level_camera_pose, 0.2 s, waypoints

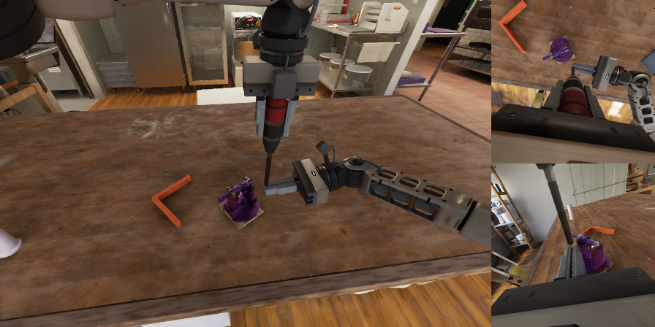R 59 359 327, -98 15 -12, -12 0 99, 2. L 51 193 326, -1 100 1, 100 1 8, 37. Base. Camera 476, 0 65 76, 100 0 0
R515590332402515488488500599002 L513548331499600501600501508037 B500500500

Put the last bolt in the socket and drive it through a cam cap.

R515590332403521488488500599000 L512548331500600501591501459000
